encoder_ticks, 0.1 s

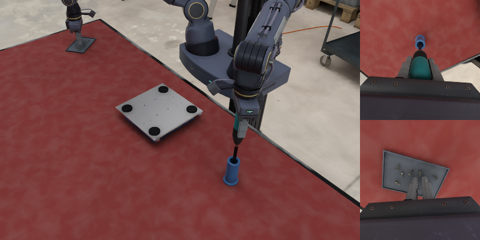R joints 33 46 -15 59 -5 63 -8, 479 -585 30, 0 0 -100, 53 85 0, 9. L joints 16 25 -13 65 -12 82 -62, 476 480 230, 0 0 -100, -58 -81 0, 35. Torso joints 429. Base. Camera 1029 912 872, -46 -58 -67, -79 62 0
2419,2569,1878,2716,1993,2762,1952,9,2225,2327,1896,2782,1910,2980,1340,35,429,0,0,2048

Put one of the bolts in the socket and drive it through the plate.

2419,2570,1878,2716,1993,2762,1952,10,2220,2326,1897,2755,1909,3009,1340,1,429,0,0,2048
